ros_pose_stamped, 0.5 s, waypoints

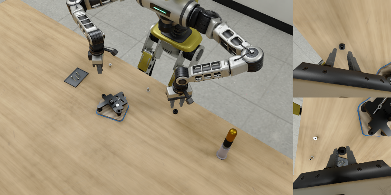R 432 -123 111, 0 0 -100, 77 64 0, 25. L 347 286 64, 1 0 -100, 77 -64 1, 34. Base. Camera 1108 647 1228, -49 -34 -80, -60 80 2
right_pose: {position: {x: 0.4320, y: -0.1233, z: 0.1106}, orientation: {x: 0.423, y: 0.906, z: -0.002, w: 0.002}}
right_gripper: {position: 0.0250}
left_pose: {position: {x: 0.3472, y: 0.2863, z: 0.0645}, orientation: {x: 0.906, y: 0.424, z: 0.003, w: 0.002}}
left_gripper: {position: 0.0343}
base: {forward: 0.0000, left: 0.0000, turn_left: 0.000}

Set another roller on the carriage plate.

right_pose: {position: {x: 0.4725, y: 0.0092, z: 0.1073}, orientation: {x: 0.422, y: 0.907, z: -0.002, w: 0.003}}
right_gripper: {position: 0.0176}
left_pose: {position: {x: 0.3474, y: 0.2863, z: 0.0647}, orientation: {x: 0.906, y: 0.424, z: 0.003, w: 0.002}}
base: {forward: 0.0000, left: -0.0001, turn_left: 0.000}
